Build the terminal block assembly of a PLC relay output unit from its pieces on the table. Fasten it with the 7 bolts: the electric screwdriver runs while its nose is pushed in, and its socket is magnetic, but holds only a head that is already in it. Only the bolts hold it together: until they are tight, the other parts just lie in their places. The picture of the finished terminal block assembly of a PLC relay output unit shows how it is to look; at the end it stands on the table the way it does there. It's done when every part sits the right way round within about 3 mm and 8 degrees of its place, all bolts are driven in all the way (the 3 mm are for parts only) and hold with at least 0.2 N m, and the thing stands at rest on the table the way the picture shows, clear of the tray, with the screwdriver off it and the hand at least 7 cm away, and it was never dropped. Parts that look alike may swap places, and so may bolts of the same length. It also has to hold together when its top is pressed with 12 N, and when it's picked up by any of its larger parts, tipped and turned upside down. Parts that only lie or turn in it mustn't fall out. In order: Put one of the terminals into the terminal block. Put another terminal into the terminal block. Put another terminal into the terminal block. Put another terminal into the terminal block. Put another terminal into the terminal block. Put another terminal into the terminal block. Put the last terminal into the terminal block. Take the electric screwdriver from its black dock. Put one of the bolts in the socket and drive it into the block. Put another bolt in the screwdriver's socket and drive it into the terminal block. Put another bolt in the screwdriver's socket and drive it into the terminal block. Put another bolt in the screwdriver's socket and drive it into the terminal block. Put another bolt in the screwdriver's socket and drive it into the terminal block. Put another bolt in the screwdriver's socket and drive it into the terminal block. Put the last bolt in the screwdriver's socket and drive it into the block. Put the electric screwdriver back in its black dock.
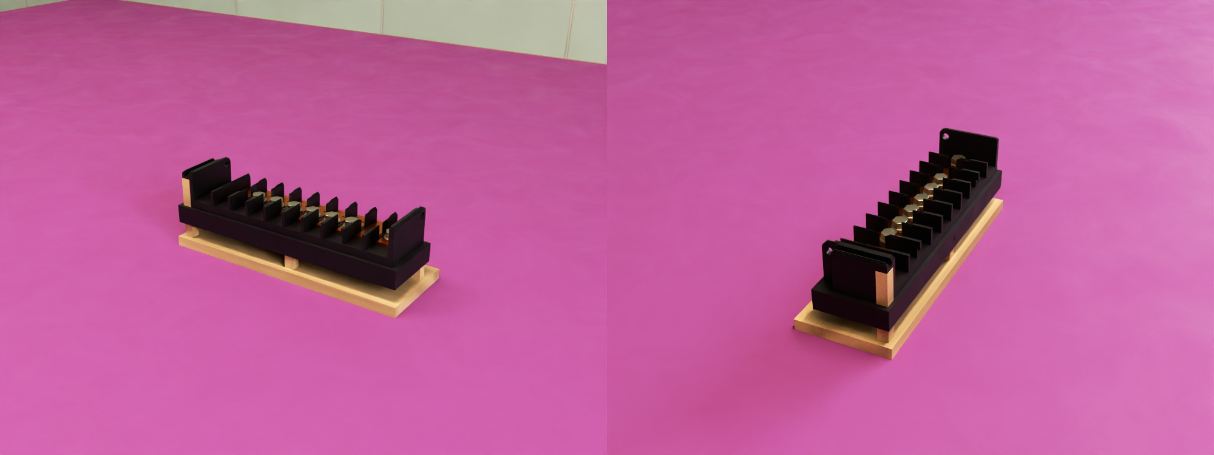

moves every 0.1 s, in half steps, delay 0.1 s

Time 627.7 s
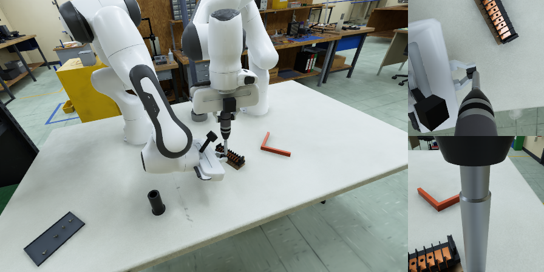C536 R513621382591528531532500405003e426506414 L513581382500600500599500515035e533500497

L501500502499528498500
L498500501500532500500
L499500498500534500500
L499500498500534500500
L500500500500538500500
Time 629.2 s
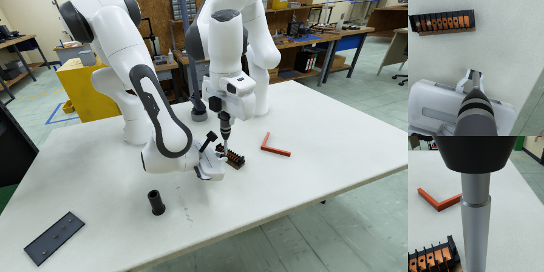C536 R512621382591528531532500405003e426506414 L513582382500600500553500415035e541497494

L500500500500490500500
L499500498500494500500e503500498
L499500498498510501500
L500498500498508501500
L500498500498496501500
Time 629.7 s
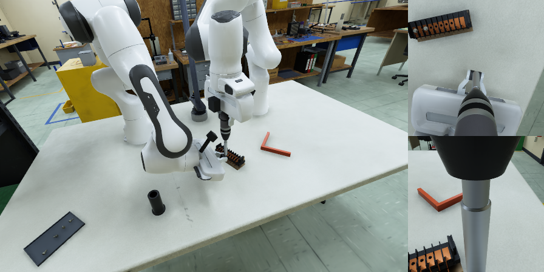C536 R512621382591528531532500405002e426506414 L513582382500600500549500413035e541497494

L500498500498492501500
R500500500
hold
hold
hold
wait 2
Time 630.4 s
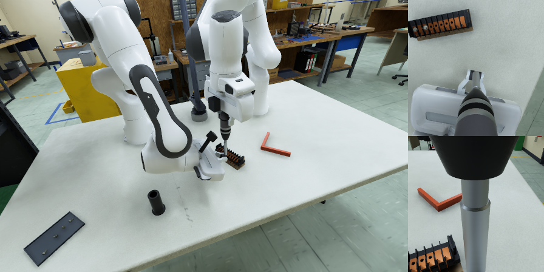C536 R512621382591528531532500405002e426506414 L513582382500600499552500415035e541497494

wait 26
R500502500500500500514
R500502500500500500511
hold
hold
hold
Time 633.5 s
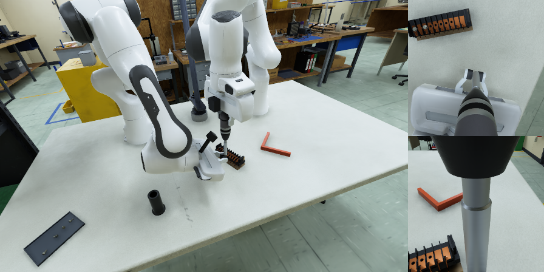C536 R512621382591528531532500405013e426506414 L513582382499600499552499415035e541496494

R493496500
R483494496
R480492494 L500498500502500499500
R482494494 L500500500
R490496495 L502506515500488500500
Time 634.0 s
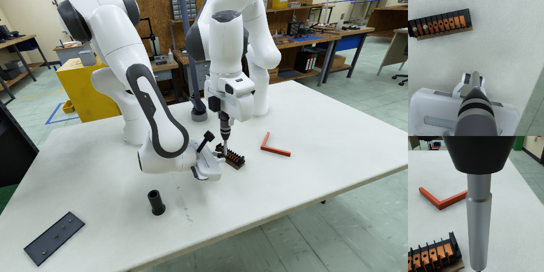C536 R509620381591528531532500405013e424505415 L513582382500600500552500415035e541497494

L503512536500472500500
L504520556500456500500
R498500501500500500487 L503526569500446500500
R490498504498494501500 L504530575500440500500e560472529
R479498508498486504500 L505530577502440499500
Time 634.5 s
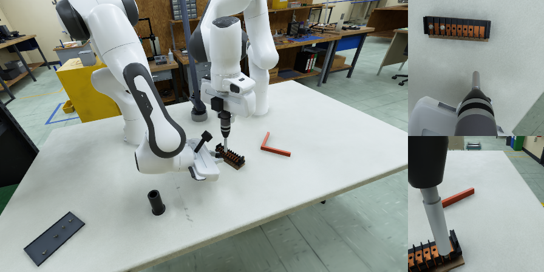C536 R508620381591528531533500405005e424504415 L514588394500600499579499439035e550491501

R498510534496470505500 L507528576503442501500
R530526568495452508500 L506528574503446501500
R555538589495440508500 L506522560503456501500
R556540587495440508500 L503514543501468502500e551498499
R547538577496446505500 L502506522501482502500
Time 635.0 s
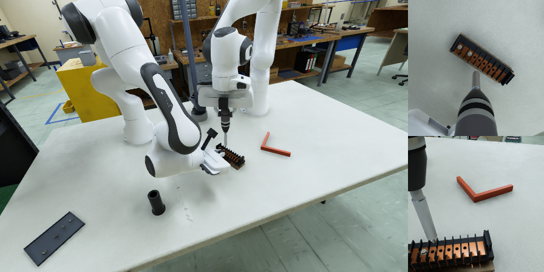C536 R513626395571534561566499425000e431510412 L515595412500600499599499483035e572488501

R539534563498456504500
R523538537499474503500
R510538517500490500500
R501526502
R502510499
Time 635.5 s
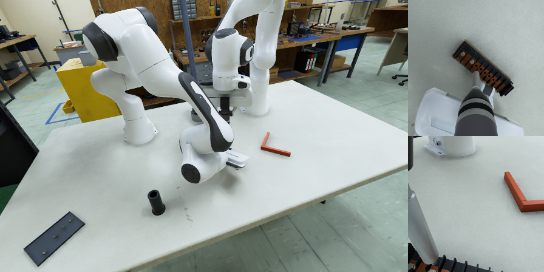C536 R520635406551537578584500446000e439519408 L515596414500600500599500488035e572487502

L500498500
hold
hold
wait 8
R500502500 L500502500
R500508500498500501500 L502508499
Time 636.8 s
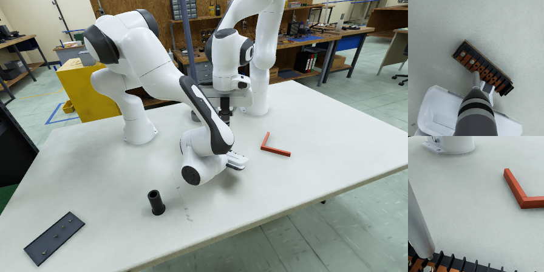C536 R520636406551537578584500445000e439519408 L515596414500600500599500488035e572487502

R498514501 L502514499
R500512500e510506501 L502516499
R500510500 L502514499
R500506500 L500514500
R500506500 L500510500
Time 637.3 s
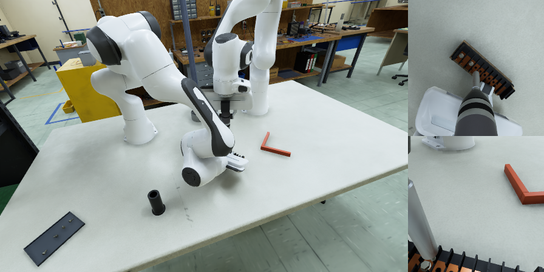C536 R520638406551537577584500445000e441520408 L516599414500600500599500488035e567488502

L500504500
hold
hold
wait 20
L498502501
L498510501
